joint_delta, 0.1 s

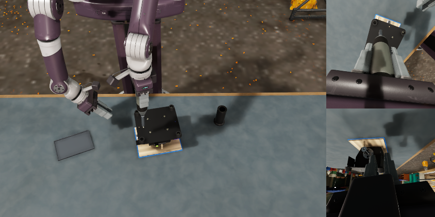R joints 8 53 52 63 74 43 1, 437 -95 117, 7 65 -76, -98 -11 -19, 18. L joints -15 54 -12 91 1 45 122, 531 55 323, 1 -2 -100, -95 -31 -1, 35. Torso joints 859. Base. Camera 1145 117 1101, -59 1 -81, 2 100 -1

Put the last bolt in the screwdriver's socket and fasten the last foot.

R500500500500500501500500 L499538490434487538508491 B500500500
